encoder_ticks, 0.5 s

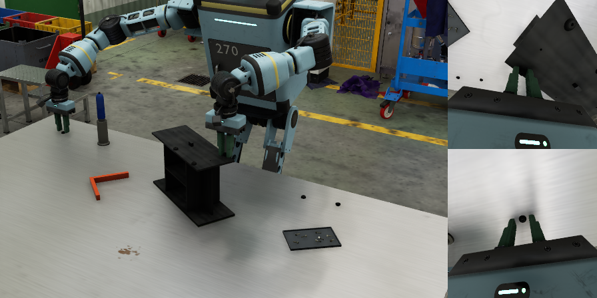R joints 68 70 -80 62 91 -61 -9, 411 -627 20, 0 0 -100, 0 -100 0, 28. L joints 110 29 -106 68 98 -78 37, 598 230 203, 0 0 -100, 0 -100 0, 16. Torso joints 477. Base. Camera 1991 1031 966, -78 -45 -42, -50 86 1
2826,2846,1143,2758,3084,1353,1940,28,3305,2380,842,2820,3168,1159,2473,16,477,0,0,2048

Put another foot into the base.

2818,2836,1143,2744,3085,1361,1935,28,3304,2381,844,2819,3170,1160,2471,13,477,0,0,2048
